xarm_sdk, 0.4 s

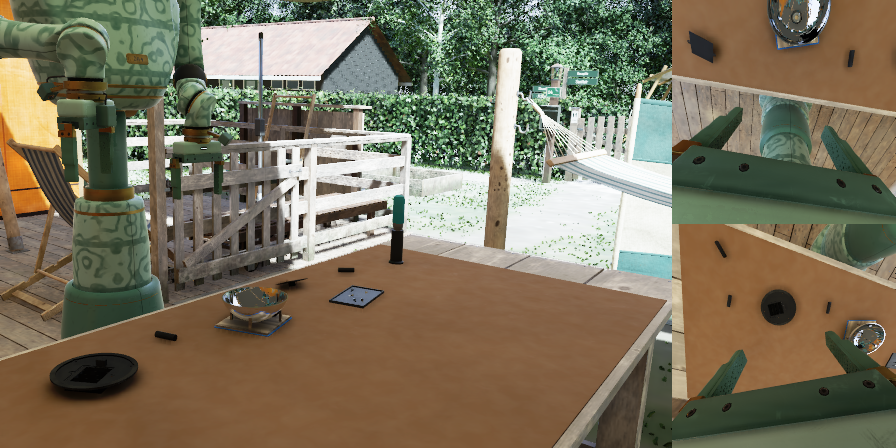R 457 -331 382, 0 0 -100, -50 86 0, 110. L 285 55 285, -1 0 -100, -6 -100 0, 110. Base. Camera 1446 -935 522, -59 78 -20, 80 60 3
right.set_servo_cartesian([456.8, -330.8, 381.7, 179.9, 0.0, -149.8])
right.set_gripper_position(850)
left.set_servo_cartesian([285.3, 55.4, 285.0, -179.9, 0.3, -3.5])
left.set_gripper_position(850)
base.move(0.0, 0.0, 0.0)

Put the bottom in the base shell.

right.set_servo_cartesian([457.1, -330.5, 381.7, 179.9, 0.0, -149.8])
left.set_servo_cartesian([312.5, 148.0, 261.3, -180.8, 3.3, -24.1])
base.move(0.0, -0.1, 0.0)
